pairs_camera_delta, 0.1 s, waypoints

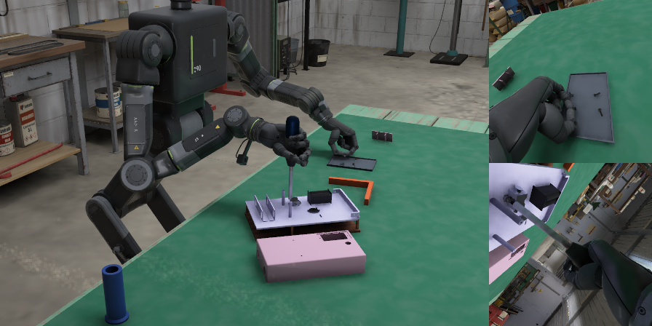R 134 -8 1463, 27 44 -85, 95 3 31, 0, tips 17 48 122, 23 58 124, 5 51 124, -10 37 75, -23 36 72. L 335 -19 1973, 5 100 1, -99 5 -9, 0, tips 18 -39 106, 20 -51 108, 6 -45 63, -10 -43 56, -22 -42 51. Base. Camera 719, -1 -93 -37

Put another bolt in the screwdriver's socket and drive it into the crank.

R: position x=+0 y=+0 z=+0 rotation rx=+1.0 ry=-0.3 rz=+0.4 grip=+1 thumb thumb_x=+0 thumb_y=+5 thumb_z=-2 index index_x=+0 index_y=-2 index_z=-1 middle middle_x=+0 middle_y=-2 middle_z=-2 ring ring_x=+0 ring_y=+4 ring_z=-9 little little_x=+1 little_y=+3 little_z=-13 | L: position x=+0 y=+0 z=+0 thumb thumb_x=+1 thumb_y=-14 thumb_z=-8 index index_x=+2 index_y=+13 index_z=-9 middle middle_x=+0 middle_y=+0 middle_z=+0 ring ring_x=+0 ring_y=+0 ring_z=+1 little little_x=+0 little_y=+0 little_z=+0 | base forward=+0 left=+0 turn_left=+0.0
